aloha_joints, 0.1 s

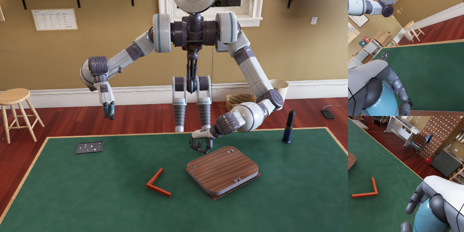R joints 35 57 10 122 63 -88 11, 604 -439 1053, 0 0 -100, 98 22 0, 9, tips 24 37 133, 26 79 135, 9 54 93. L joints 67 27 -50 94 87 -83 -72, 634 -18 839, 6 -14 -99, 49 87 -9, 0, tips 25 -45 133, 28 -69 136, 8 -56 79. Torso joints 475. Base. Camera 1793 -144 1795, -85 0 -53, 2 100 -3
[1.163, 0.467, -0.876, 1.635, 1.517, -1.450, -1.264, 0.00, 0.025, -0.045, 0.133, 0.028, -0.069, 0.136, 0.008, -0.056, 0.079, 0.607, 1.004, 0.169, 2.122, 1.091, -1.532, 0.199, 0.07, 0.024, 0.037, 0.133, 0.026, 0.079, 0.135, 0.009, 0.054, 0.093, 0.475, 0.000, 0.000, 0.000]

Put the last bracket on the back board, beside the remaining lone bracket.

[1.239, 0.400, -0.907, 1.490, 1.570, -1.557, -1.438, 0.00, 0.025, -0.048, 0.132, 0.028, -0.065, 0.133, 0.009, -0.056, 0.079, 0.605, 1.003, 0.171, 2.121, 1.092, -1.531, 0.198, 0.07, 0.024, 0.037, 0.133, 0.026, 0.079, 0.135, 0.009, 0.054, 0.093, 0.475, 0.000, 0.000, 0.000]
